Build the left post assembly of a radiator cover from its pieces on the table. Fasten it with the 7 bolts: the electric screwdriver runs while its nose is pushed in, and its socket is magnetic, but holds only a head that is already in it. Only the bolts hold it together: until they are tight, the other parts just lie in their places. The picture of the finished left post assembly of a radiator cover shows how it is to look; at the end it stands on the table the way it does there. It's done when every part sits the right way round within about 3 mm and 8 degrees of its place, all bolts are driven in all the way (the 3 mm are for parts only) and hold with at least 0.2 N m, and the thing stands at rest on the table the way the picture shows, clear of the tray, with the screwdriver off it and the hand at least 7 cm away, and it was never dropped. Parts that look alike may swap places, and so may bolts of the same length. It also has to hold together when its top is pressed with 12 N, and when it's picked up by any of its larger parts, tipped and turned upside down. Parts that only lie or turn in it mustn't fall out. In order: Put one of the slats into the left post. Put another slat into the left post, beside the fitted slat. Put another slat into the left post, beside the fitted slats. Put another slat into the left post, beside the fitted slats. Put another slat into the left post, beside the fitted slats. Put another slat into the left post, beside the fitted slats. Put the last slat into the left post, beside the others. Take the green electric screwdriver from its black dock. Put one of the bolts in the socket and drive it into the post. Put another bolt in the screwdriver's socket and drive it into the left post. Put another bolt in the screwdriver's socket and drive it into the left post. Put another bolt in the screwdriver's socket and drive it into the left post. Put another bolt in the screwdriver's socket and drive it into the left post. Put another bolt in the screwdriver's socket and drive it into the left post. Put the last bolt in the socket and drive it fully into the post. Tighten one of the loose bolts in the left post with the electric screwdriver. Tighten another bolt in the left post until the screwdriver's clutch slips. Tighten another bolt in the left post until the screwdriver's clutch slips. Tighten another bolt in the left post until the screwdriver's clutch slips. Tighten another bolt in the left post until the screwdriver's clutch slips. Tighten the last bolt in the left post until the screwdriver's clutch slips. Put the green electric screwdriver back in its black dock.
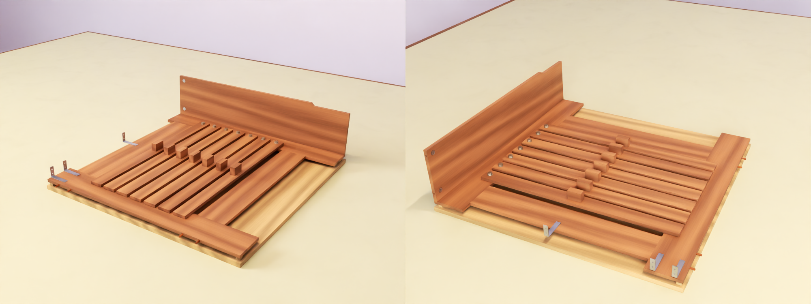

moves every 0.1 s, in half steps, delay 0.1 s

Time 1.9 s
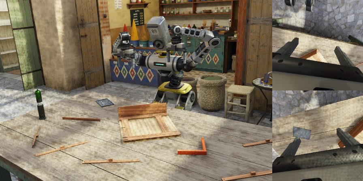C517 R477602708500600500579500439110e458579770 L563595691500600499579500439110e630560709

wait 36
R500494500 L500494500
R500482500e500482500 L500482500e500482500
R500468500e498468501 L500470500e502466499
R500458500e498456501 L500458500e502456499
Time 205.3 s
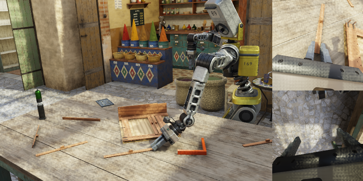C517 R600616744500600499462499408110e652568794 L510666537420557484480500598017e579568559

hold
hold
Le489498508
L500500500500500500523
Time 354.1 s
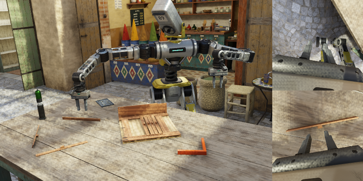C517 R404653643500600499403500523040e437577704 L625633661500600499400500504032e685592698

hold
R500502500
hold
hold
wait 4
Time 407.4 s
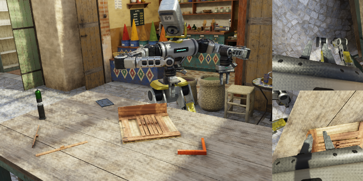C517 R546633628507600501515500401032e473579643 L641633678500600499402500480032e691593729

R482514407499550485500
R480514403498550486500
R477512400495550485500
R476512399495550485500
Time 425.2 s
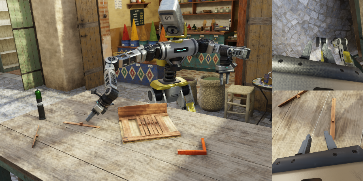C517 R420650599432573506508499600040e456585662 L641633678500600499402500480032e691593729

R451506459503438461500
R460504481509438463500
R469504506512440465500
R474502534515440466500
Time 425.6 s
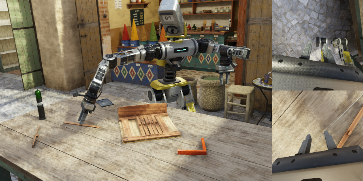C517 R410651593458590485462498593040e452581667 L641633678500600499402500480032e691593729

R482502555518438469500
R487502570522436472500
R493504579526436472500
R495506578527442478500
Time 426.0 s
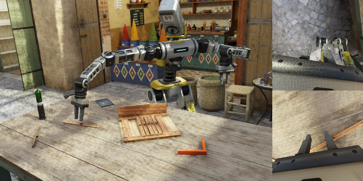C517 R406652608491599489421499561040e449578672 L641633678500600499402500480032e691593729

R495510569525450483500
R496514553517470490500
R500518533
R499512516503498501500
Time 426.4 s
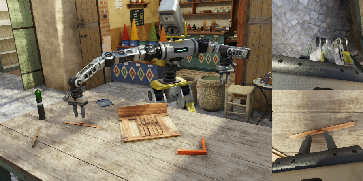C517 R406655619500600500408500540040e449578673 L641633678500600499402500480032e691593729

R500506504
hold
hold
hold
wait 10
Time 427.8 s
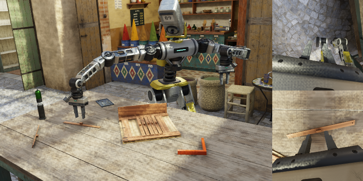C517 R406656620500600500408500540040e449578673 L641633678500600499402500480032e691593729

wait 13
R501506502
R500522504
R501536506499500498503
R503538505
R500532504498502501491
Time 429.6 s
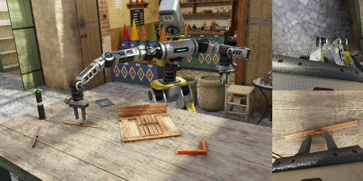C517 R406660621500600500408500540043e449579672 L641633678500600499402500480032e691593729

R501528502
R500520500
R499510498
hold
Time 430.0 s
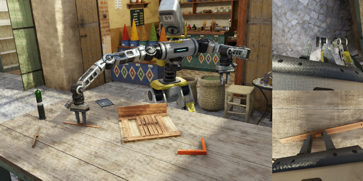C517 R406666621500600499409500541034e450582670 L641633678500600499402500480032e691593729

hold
R500500500500500500476
hold
hold
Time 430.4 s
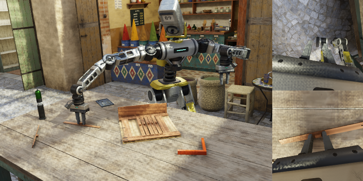C517 R406666621500600499409500541017e450582670 L641633678500600499402500480032e691593729

hold
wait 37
R500492500
R500470500
R505448496
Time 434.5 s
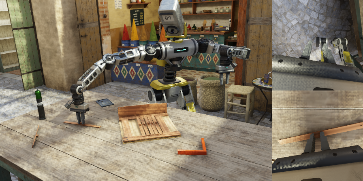C517 R406665621500600499409500541017e450582671 L641633678500600499402500480032e691593729

R518438482502506499500
R535444463502514499500
R555464445500524500500
R569484431500532500500
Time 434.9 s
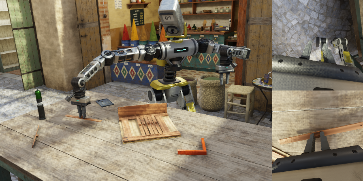C517 R411653616500600500412500548017e448577674 L641633678500600499402500480032e691593729

R577494425500534500500
R581498428500534500500
R586500439500534500500
R593500449500534500500
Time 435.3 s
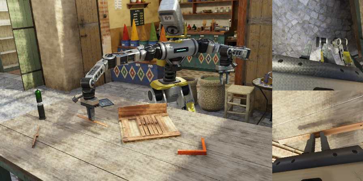C517 R429651600500600500427500568017e452581667 L641633678500600499402500480032e691593729

R598502460500534500500
R599502470497534499500
R599502484499534498500
R600502496500534500500
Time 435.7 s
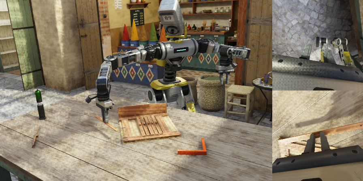C517 R453652592500600499450501586017e455583663 L641633678500600499402500480032e691593729

R601502507500532500500
R601502516500532500500
R598502519501532497500
R594504519501530497500
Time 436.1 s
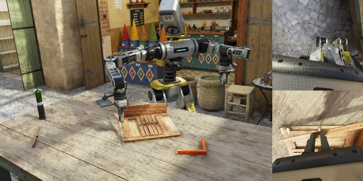C517 R473652594499600499469501595017e455583663 L641633678500600499402500480032e691593729

R584508517502526499500
R568514512500522500500e512504483
R539522508
R517522503
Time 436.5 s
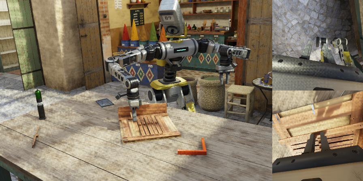C517 R489654597499600499487501599017e457585660 L641633678500600499402500480032e691592729

R505516502
hold
hold
hold
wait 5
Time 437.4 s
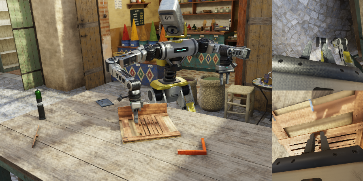C517 R490657597500600499487501599017e457586659 L641633678500600499402500480032e691592729

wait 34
R500502500
R501508502502500499500
R502514504
R503516501503500501500
R502516499
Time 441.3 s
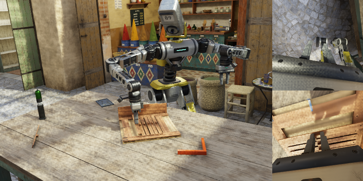C517 R491659598500600500487500599017e458586659 L641633678500600499402500480032e691592729

R501514502
R501510502
R501508502
R500508500
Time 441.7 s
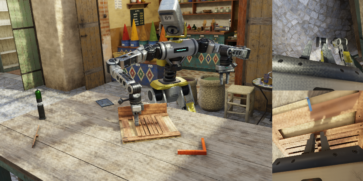C517 R491662598500600501487499599017e458587658 L641633678500600499402500480032e691592729

R496504502
R494502501
R497502499
R499502498
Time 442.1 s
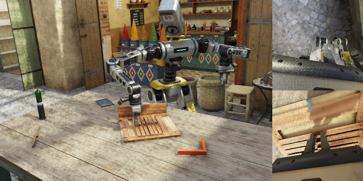C517 R490662598500600501487499599017e458587659 L641633678500600499402500480032e691592729

R503502496
R505502497
R506500499
R505500502499500498500
